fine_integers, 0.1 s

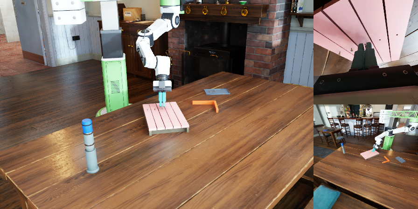R 187 -734 61, -8 -51 -86, 99 -16 1, 6. Base. Camera 47 -2172 625, 7 93 -36, 100 -9 -3
18719,-73430,6119,20792,17715,-5692,609,0,0,0

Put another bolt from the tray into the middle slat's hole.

18710,-73436,5873,20792,17721,-5694,0,1,-2,0
